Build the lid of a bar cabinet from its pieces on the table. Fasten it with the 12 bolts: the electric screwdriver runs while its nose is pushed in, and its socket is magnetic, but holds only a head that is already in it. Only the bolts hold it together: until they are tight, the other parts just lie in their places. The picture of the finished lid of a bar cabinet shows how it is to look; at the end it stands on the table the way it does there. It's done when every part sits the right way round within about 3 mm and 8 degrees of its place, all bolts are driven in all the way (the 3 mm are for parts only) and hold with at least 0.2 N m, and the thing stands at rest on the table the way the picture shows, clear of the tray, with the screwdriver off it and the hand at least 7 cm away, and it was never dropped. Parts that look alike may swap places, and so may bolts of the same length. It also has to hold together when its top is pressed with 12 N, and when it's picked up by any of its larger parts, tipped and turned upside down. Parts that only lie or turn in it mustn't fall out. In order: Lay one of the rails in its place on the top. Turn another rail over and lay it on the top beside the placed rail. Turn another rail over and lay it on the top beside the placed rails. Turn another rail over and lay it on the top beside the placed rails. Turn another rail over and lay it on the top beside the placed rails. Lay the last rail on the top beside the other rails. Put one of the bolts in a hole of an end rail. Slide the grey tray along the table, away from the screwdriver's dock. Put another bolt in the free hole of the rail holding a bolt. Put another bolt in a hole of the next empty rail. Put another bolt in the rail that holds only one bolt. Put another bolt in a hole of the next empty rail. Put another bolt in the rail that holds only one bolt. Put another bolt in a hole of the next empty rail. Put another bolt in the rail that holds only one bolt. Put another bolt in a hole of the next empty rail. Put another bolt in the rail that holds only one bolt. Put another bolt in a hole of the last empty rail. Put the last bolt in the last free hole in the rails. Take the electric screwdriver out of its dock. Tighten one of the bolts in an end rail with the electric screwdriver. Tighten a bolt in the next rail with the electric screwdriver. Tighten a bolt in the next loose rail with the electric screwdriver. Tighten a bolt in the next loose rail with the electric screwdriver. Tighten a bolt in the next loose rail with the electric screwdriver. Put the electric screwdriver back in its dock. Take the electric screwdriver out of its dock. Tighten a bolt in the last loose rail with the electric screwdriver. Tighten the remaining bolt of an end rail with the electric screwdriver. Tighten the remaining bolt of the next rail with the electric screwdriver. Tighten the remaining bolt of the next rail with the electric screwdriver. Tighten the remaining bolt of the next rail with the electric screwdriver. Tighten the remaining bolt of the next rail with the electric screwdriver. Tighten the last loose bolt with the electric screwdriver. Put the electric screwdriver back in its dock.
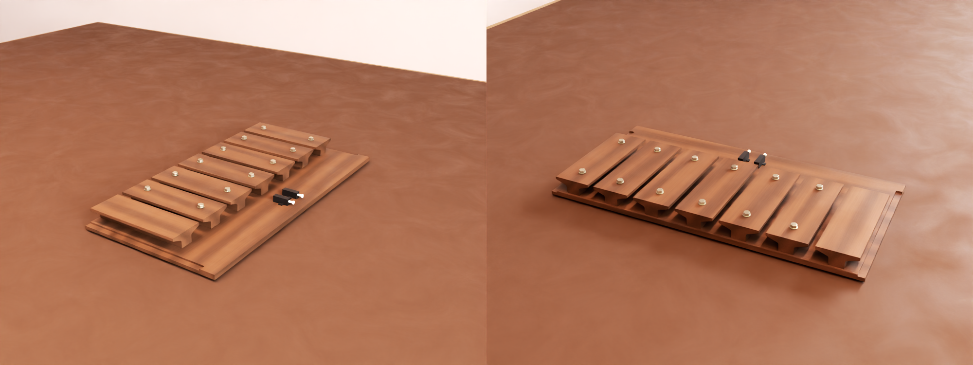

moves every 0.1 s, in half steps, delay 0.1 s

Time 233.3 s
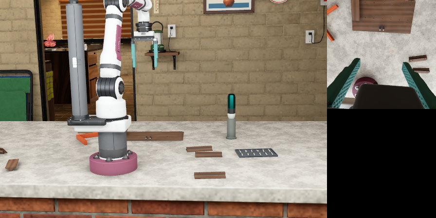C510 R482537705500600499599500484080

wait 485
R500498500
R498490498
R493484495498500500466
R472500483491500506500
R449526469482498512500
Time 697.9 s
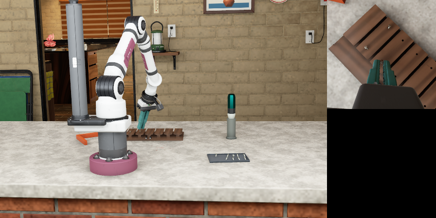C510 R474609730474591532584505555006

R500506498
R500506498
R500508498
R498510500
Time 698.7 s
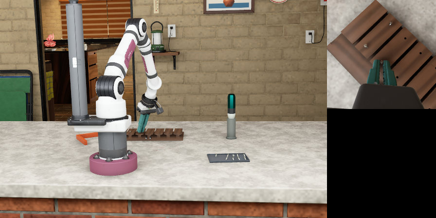C510 R473613730474591532584505555006

hold
hold
hold
hold
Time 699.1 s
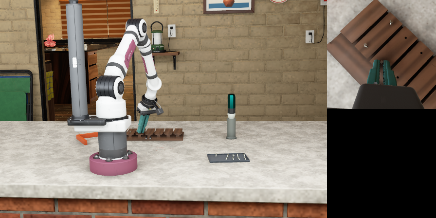C510 R473613730474591532584505555006

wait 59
R500500500500500500514
R500500500500500500504
hold
hold
R500498500
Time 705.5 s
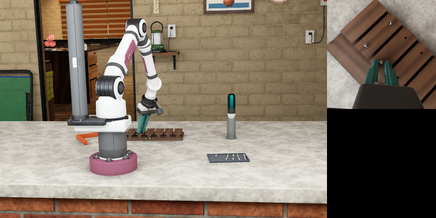C510 R473613730474591532584505555010

R500488500
R502476498
R514470487496504499500
R529472474489508496500
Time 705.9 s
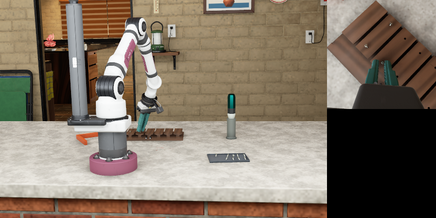C510 R474609729474591532584505554010

R547478460483512497500
R559486448479516496500
R567492438475518495500
R573492435473520495500
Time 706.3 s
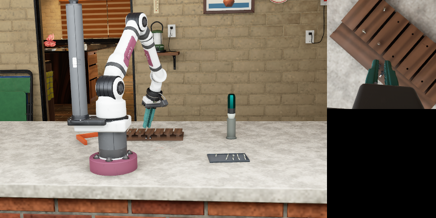C510 R484605720479595523589509545010

R578492432470522494500
R582494431468522494500
R586496432468522494500
R589498434468522494500
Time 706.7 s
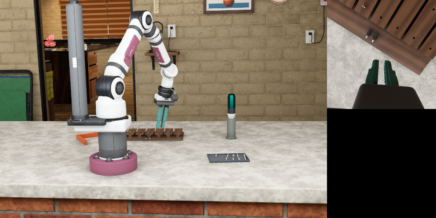C510 R500603705483598506595514528010

R585500432470522492500
R580500431470522492500
R578502430468522494500
R580502429468522494500
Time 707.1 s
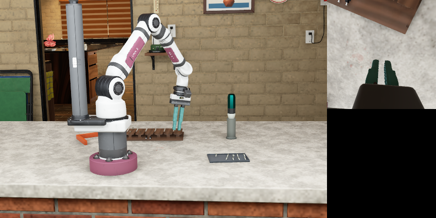C510 R518603690487598488598515510010

R582504429470522492500
R584506428470520492500
R584508430470520494500
R583512433468522494500
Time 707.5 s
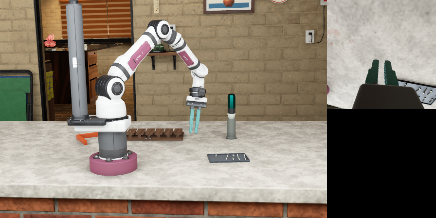C510 R534604675487594470599511492010

R580516431468522492500
R578518430470520492500
R576518432472518493500
R572518439475518495500
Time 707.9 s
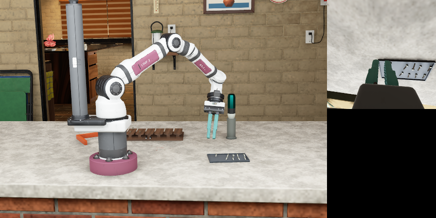C510 R550606661483587453597504474010

R559520450478514494500
R544522463485510495500
R526522475491506496500
R509520486
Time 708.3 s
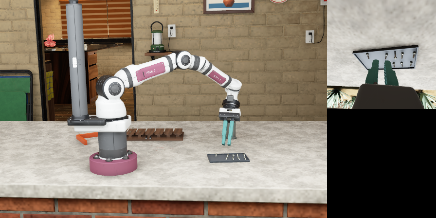C510 R561610651480580444593498464010

R503512493
hold
R500502500
hold
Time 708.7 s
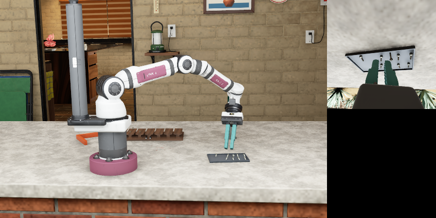C510 R562612649481580443593497464010

hold
hold
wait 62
R499506496498498500500
R496512493
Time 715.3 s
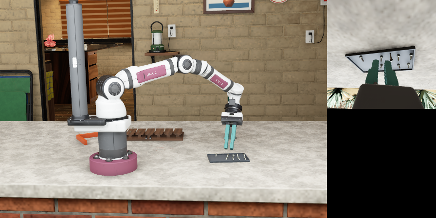C510 R562613649481579442594497465010

R496514491500496500500
R498512492
R499512494
R499510494
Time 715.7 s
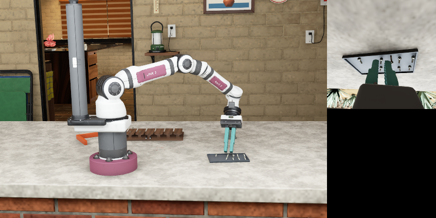C510 R561616648482579442594497466010

R499508494
R499506496
R499504496
hold
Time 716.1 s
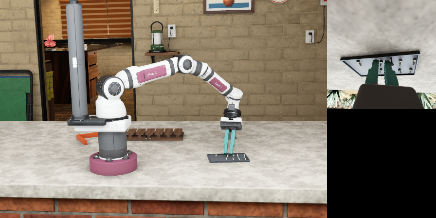C510 R561617646482579442594497466010

R500500498
R500500500500498500490
hold
hold
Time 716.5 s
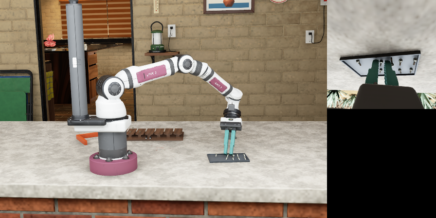C510 R561617646483579442594497467010

hold
hold
hold
hold
hold
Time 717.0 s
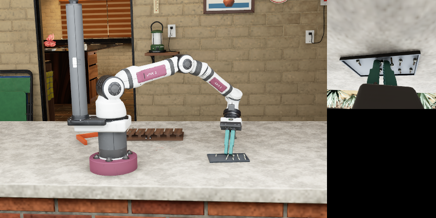C510 R561617646483579442594497467006

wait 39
R498490500
R496474501
R487462515503504493500
R472456534505506485500
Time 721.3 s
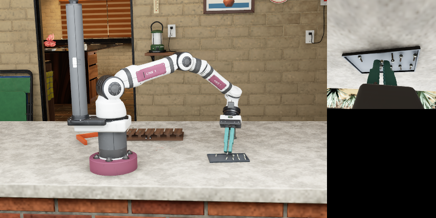C510 R560612648484580443594495466006

R457458549506506476500
R448464557507508474500
R443472564511510473500
R444480566513510473500
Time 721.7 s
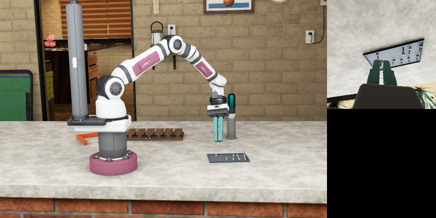C510 R550605659497585447590479461006

R443484564515510473500
R439486563515510473500
R437490563517510474500
R437492565517508474500
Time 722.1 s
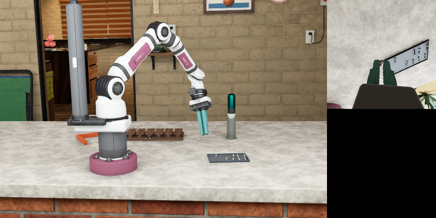C510 R538601672513589456581465453006

R439492565518508476500
R440492567520510478500
R442492567520510478500
R442494567520508478500
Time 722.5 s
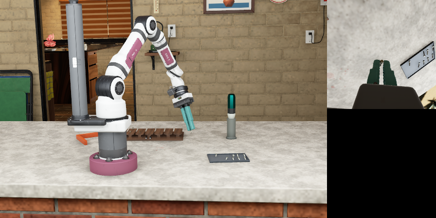C510 R525600686528590466571457444006

R441496565522508479500
R443498562523508481500
R445500562523508481500
R447500561523508481500
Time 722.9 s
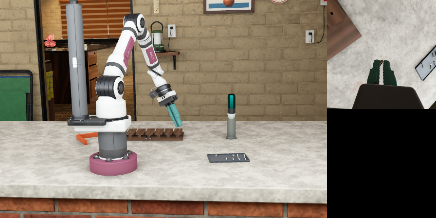C510 R513599699541589478560456433006

R445500560525508483500
R441500563528506484500
R439500563528508484500
R441500563528508484500
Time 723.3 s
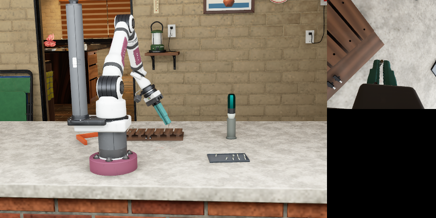C510 R501599712552585491550461423006

R438500567529508484500
R435502574534508485500
R434504578536508485500
R436506578536508487500
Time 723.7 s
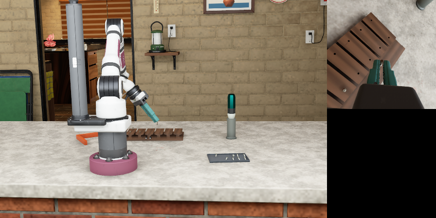C510 R488599727562578506541474413006

R435510576537508489500
R437516572535508491500
R445522562531506494500
R457526549526504495500
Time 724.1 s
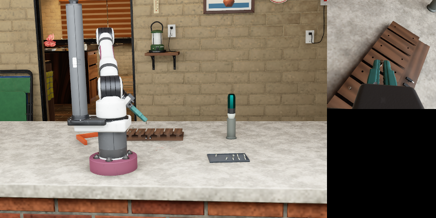C510 R476603741568570519534493406006

R473528530516502497500
R488526513
R497516505
R500506502
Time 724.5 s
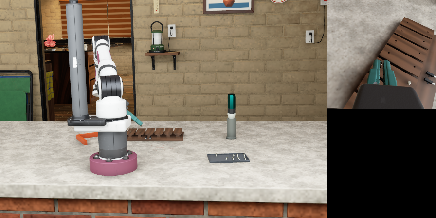C510 R472608745570568524533499406006

hold
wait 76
R500502500
R500504498
R500504498
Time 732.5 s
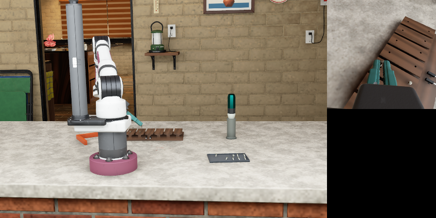C510 R472608745570568524533499406006

R500504498
R500506500
hold
R500504502
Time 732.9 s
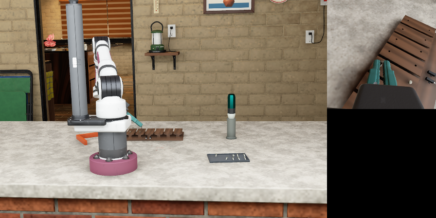C510 R472609745570568524533499406006

R500506500
R500508500
R500508500
R498506500
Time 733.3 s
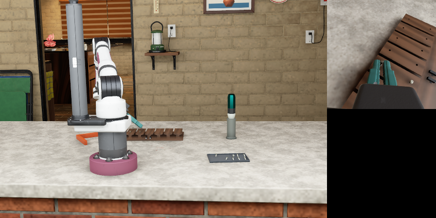C510 R472611745570568524533499406006

R498508500
hold
hold
R500500500
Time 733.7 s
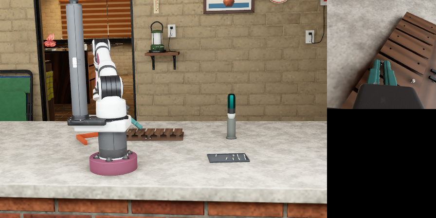C510 R472612745570568524533499406006

hold
hold
hold
hold
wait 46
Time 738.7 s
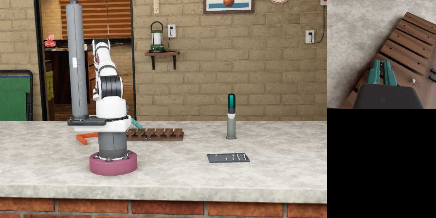C510 R472612745570568524533499406006

hold
hold
hold
hold
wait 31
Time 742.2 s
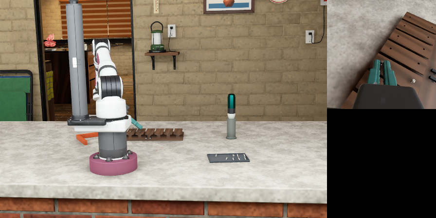C510 R472612745570568524533499406006

hold
hold
hold
hold
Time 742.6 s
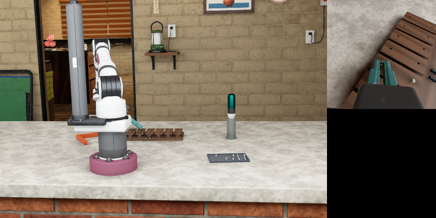C510 R472612745570568524533499406006

hold
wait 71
R500500500500500500515
R500500500500500500504
hold
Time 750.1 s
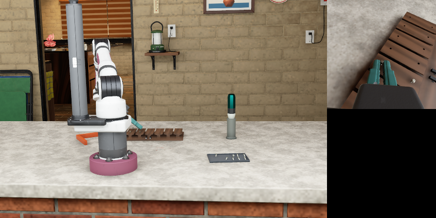C510 R472612745570568524533499406011

hold
hold
hold
R500498500
R502486500
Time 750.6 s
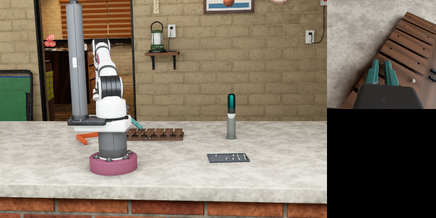C510 R472612745570568524533499406010

R506474497496500501500
R520470480488498502500
R537474460478498504500
R550480445471496508500
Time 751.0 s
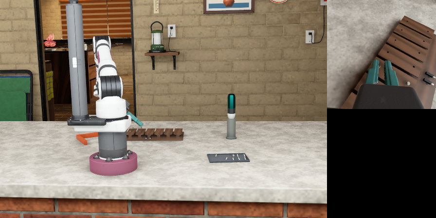C510 R475607742568570521534494406010

R557488436465496511500
R561492429463496511500
R565492426466496513500
R563494426466496515500
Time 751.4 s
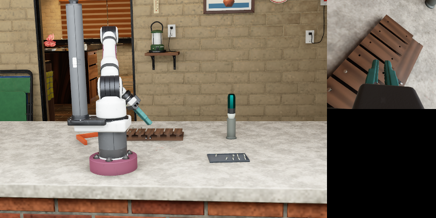C510 R487604728562578505539475411010

R557496430466494515500
R556498430468494514500
R556498430469496516500
R554498430471496518500
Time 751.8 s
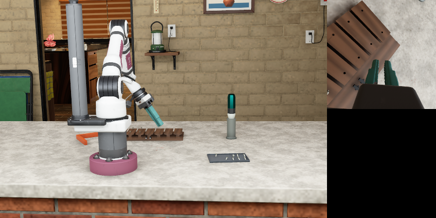C510 R497603715553584492546463419010

R554498432473496518500
R554498434473496518500
R555500436473496520500
R555500438474496521500
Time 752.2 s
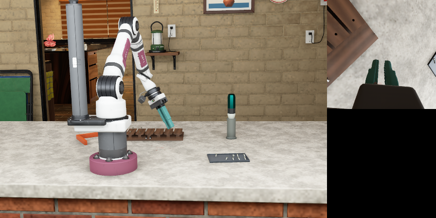C510 R510602700540588474555455430010

R555500438476496521500
R554500434478496523500
R556500432478496523500
R556502434478494525500
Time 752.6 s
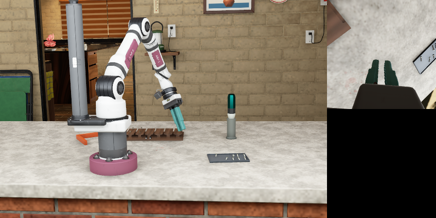C510 R521602686525589461565455439010

R555502438478494525500
R555502438479494527500
R555504436481494526500
R557508436483494528500
